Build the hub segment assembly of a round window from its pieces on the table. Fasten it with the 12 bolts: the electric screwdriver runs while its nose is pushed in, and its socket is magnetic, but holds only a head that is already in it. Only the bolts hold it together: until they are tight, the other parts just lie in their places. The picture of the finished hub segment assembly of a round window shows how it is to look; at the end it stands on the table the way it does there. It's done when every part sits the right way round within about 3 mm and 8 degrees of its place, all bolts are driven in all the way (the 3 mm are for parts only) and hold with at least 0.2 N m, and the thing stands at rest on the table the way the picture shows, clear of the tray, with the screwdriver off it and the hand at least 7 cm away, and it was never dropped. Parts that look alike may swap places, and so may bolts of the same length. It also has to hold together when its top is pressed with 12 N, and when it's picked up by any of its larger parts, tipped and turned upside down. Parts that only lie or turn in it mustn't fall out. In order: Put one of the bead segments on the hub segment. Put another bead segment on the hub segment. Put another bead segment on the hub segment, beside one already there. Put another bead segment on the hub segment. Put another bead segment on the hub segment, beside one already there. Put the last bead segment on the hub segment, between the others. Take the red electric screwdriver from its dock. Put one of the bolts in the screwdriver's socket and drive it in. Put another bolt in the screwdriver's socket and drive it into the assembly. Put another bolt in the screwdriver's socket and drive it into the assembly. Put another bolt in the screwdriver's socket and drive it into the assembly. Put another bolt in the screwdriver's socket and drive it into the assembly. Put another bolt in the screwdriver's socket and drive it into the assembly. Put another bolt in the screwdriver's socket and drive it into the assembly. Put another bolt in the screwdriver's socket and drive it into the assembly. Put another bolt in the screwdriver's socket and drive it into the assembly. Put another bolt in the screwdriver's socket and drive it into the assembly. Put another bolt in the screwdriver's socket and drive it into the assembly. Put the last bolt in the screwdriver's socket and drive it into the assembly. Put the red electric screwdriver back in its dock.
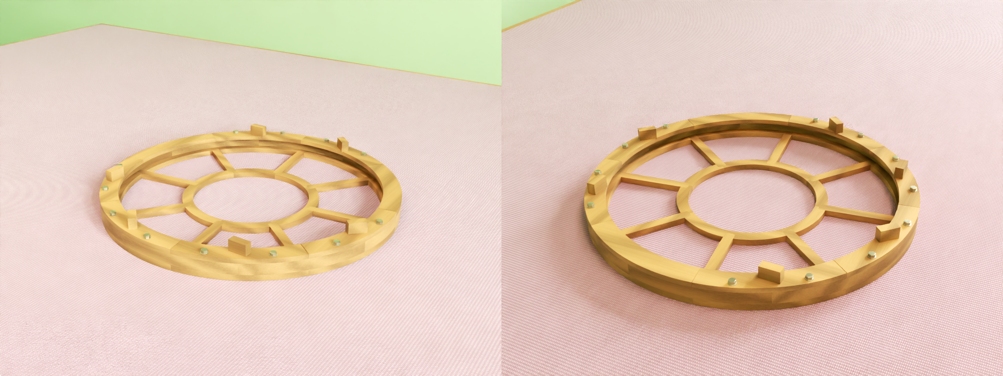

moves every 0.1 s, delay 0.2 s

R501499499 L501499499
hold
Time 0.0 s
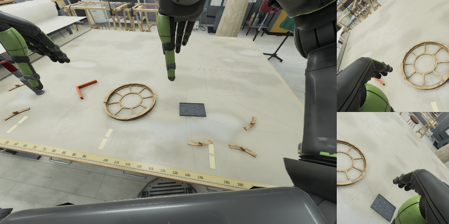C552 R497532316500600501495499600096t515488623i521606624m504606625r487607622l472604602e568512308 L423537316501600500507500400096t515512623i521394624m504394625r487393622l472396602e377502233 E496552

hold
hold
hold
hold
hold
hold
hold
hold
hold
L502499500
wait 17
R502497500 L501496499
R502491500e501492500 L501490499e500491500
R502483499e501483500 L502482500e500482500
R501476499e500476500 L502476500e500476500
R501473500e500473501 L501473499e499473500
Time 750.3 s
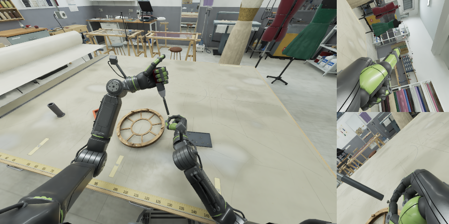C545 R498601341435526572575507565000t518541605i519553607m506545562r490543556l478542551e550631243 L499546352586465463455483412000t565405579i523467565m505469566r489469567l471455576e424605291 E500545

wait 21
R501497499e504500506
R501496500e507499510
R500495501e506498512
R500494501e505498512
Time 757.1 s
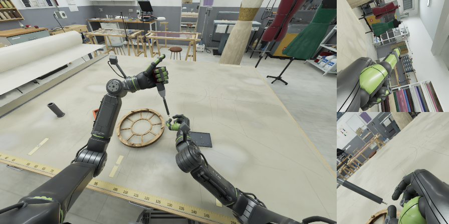C545 R501599338435527572575507565002t518534606i518560608m506542572r490540565l479540559e565627254 L499546352586464463455483412000t565405579i523467565m505469566r489469567l471455575e425605291 E500545

R501499498m500501501
Rt500500501m500501501
hold
hold
hold
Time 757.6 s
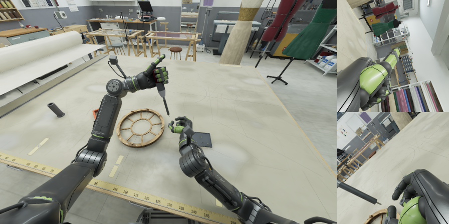C545 R503599335435526572575507565003t518533606i518560608m506543574r490541566l479539560e568627252 L499546353586464463455483412000t565405579i523467565m505469566r489469567l471455575e425605291 E500545

hold
hold
hold
hold
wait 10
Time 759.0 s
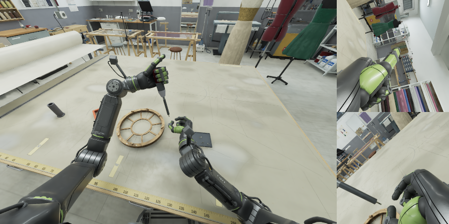C545 R502599335435526572575507565003t518533607i518560608m506543574r490541566l479539560e568627252 L499546352586464463455483412000t565405579i523467565m505469566r489469567l471455575e424605291 E500545

hold
hold
hold
hold
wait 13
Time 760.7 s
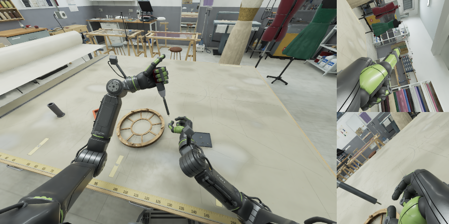C545 R502599335435526572575507565003t518533607i518560608m506543574r490541566l479539560e568627252 L499546352586464463455483412000t565405579i523467565m505469566r489469567l471455575e424605291 E500545

hold
hold
hold
hold
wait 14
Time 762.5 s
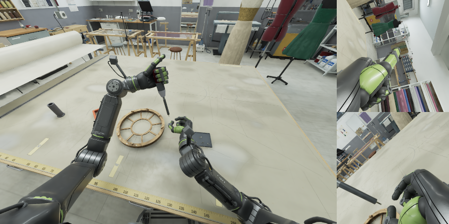C545 R502599335435526572575507565003t518533607i518560608m506543574r490541566l479539560e568627252 L499546352586464463455483412000t565405579i523467565m505469566r489469567l471455575e424605291 E500545

hold
hold
hold
hold
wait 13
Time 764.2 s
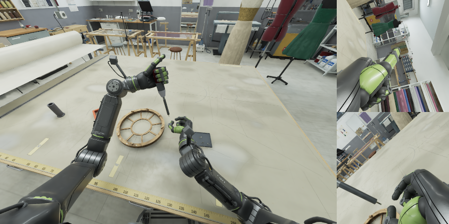C545 R503599335435526572575507565003t518533607i518560608m506543574r490541566l479539560e568627252 L499546352586464463455483412000t565405579i523467565m505469566r489469567l471455575e424605291 E500545

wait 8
R502501499499497499500 L500504497502500502500
R504502500498491498500 L501513494504500503500
R506504502497483495500e542482514 L502524492507499505500
R508505503496476492500 L504534490510498508500
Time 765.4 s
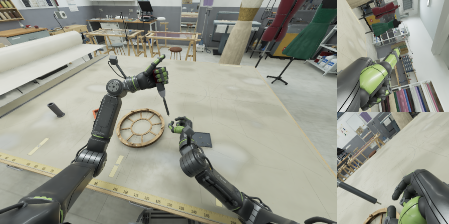C545 R503599335434527570574508567003t518533607i518560608m506543574r490541566l479539560e570627252 L499547352586466463455484412000t565405579i523467565m505469566r489469567l471455575e424606291 E500545

R509506504496472491500 L505539491511498510500
R508506503496471491500 L504540492512499510500
R508507503497470490500e552445523 L503539491512499509500
R507507503498470490500 L503538490511498509500
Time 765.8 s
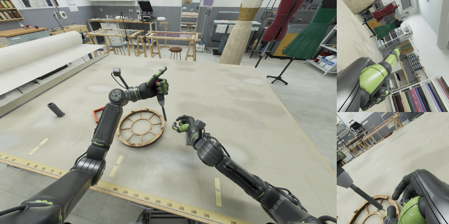C545 R505603336417540539544505589003t518533607i518560608m506543574r490541566l479539560e597610260 L500564349590482461459493409000t565405579i523467565m505469566r489469567l471455575e423612283 E500545

R507506504500472490500 L503534491509499508500
R506506504501475491500 L502527493507499506500
R505506503501476492500 L500522496504499505500
R505506503502476492500 L499519497502500503500
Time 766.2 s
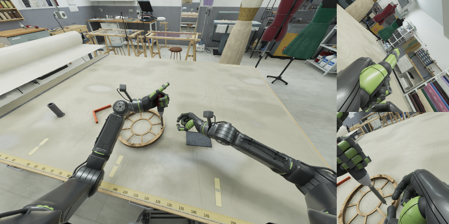C545 R507607337415552505508504600003t518534607i518560608m506543574r490541566l479539560e609592268 L501580345592498461461502408000t565405579i523467565m505469566r489469567l471455575e422616278 E500545

R505505504503477492500 L499516498
R503505503504476492500 L499510498
R502506502505473491500
R503507501506471492500
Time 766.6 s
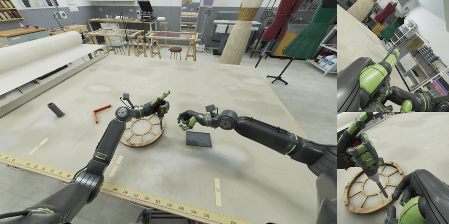C545 R511611338427563475469503595003t518534607i518560608m506543574r490541566l479539560e610578278 L502590344592502462461503408000t565405579i523467565m505469566r489469567l471455575e422618274 E500545

R503507501507470493500 L500498499
R503507500508471494500
R502508500509471494500
R502508500509471495500 L499498499
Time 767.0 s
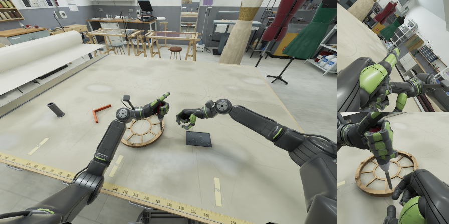C545 R513614338447573456436501577003t518534607i518560608m506543574r490541566l479539560e603580285 L502591344592502462461503408000t565405579i523467565m505469566r489469567l471455575e422618274 E500545

R503508501510471496500
R504508500510472497500
R504508499510472498500
R504510498511471499500e477495515
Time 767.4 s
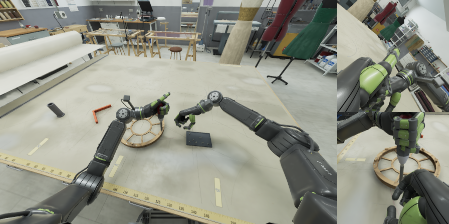C545 R515619339478583449407498537003t518534607i518560608m506543574r490541566l479539560e590581296 L502591344592502462461503408000t565405579i523467565m505469566r489469567l471455575e422618274 E500545

R505512499511471500500
R507513499510471501500
R507513499510472502500
R507513498510472504500
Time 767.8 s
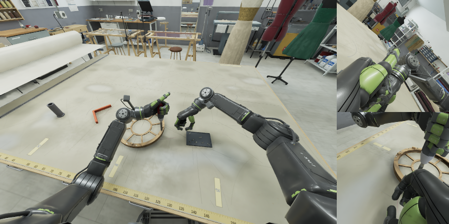C545 R518624339497590457400496499003t518534607i518560608m506543574r490541566l479539560e583579300 L502590344592502462461503408000t565405579i523467565m505469566r489469567l471455575e422618274 E500545

R507513497509471504500
R507513497508471505500
R508512498508472507500e487498505
R509513499507472507500
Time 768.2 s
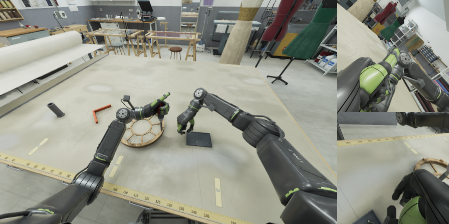C545 R522630339508596472411495456003t518534607i518560608m506543574r490541566l479539560e575580303 L502590344592502462461503408000t565405579i523467565m505469566r489469567l471455575e422618274 E500545

R508513499506472508500
R508514499505471509500
R509513499504472509500
R508511499503476508500
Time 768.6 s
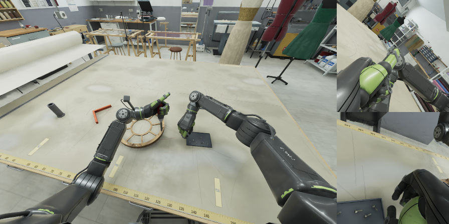C545 R525637339507599486439493421003t518534607i518560608m506543574r490541566l479539560e570580304 L502591344592502462461504408000t565405579i523467565m505469566r489469567l471455575e422619273 E500545

R506508499502482506500
R503504499501489503500
R501501499
hold
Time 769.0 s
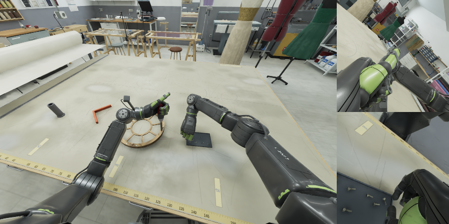C545 R528642339499600491471491405003t518534607i518560608m506543574r490541566l479539560e567581305 L502591344592502461461503408000t565405579i523467565m505469566r489469567l471455575e422619273 E500545

hold
hold
hold
hold
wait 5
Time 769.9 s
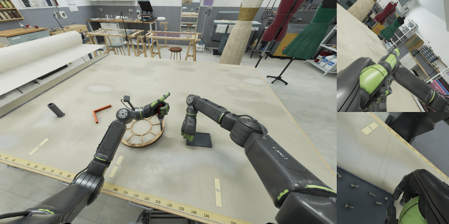C545 R528643339498600492475491404003t518534607i518560608m506543574r490541566l479539560e566581305 L502591344592502461461503408000t565405579i523467565m505469566r489469567l471455575e422619273 E500545

hold
hold
hold
hold
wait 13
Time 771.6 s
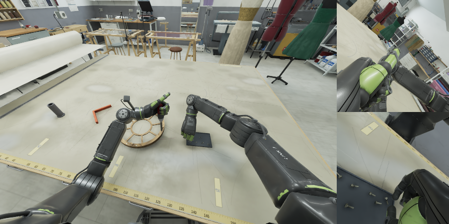C545 R528643339498600492475491404003t518534607i518560608m506543574r490541566l479539560e566581305 L502591344592502461461503408000t565405579i523467565m505469566r489469567l471455575e422619273 E500545

hold
hold
hold
hold
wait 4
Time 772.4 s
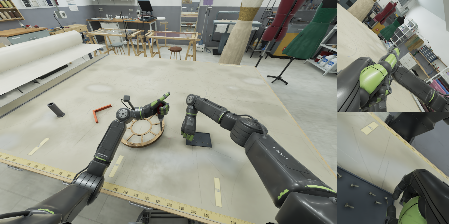C545 R528643339498600492475491404003t518534607i518560608m506543574r490541566l479539560e566581305 L502591344592502461461503408000t565405579i523467565m505469566r489469567l471455575e422619273 E500545

hold
L500500499
L499503500
L498505500
L499503499
L500500499
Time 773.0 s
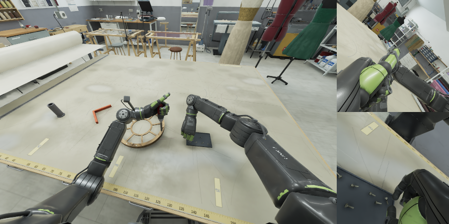C545 R528643339498600492475491404003t518534607i518560608m506543574r490541566l479539560e566581305 L501592344592502461461504408000t565405579i523467565m505469566r489469567l471455575e423619273 E500545

L500500500
L500500500
L500500500
L500500499
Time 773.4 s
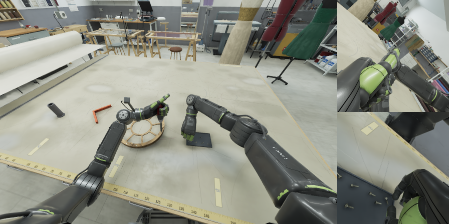C545 R528643339498600492475491404003t518534607i518560608m506543574r490541566l479539560e566581305 L501593345592502461461503408000t565405579i523467565m505469566r489469567l471455575e423619273 E500545

hold
L500501498
L500503499
L500503499
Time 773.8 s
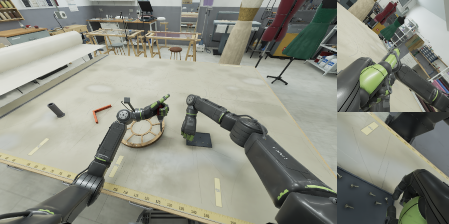C545 R528643340498600492475491404003t518534607i518560608m506543574r490541566l479539560e566581305 L501594345592503462461504408000t565405579i523467565m505469566r489469567l471455575e423619273 E500545

hold
L500502499
hold
hold
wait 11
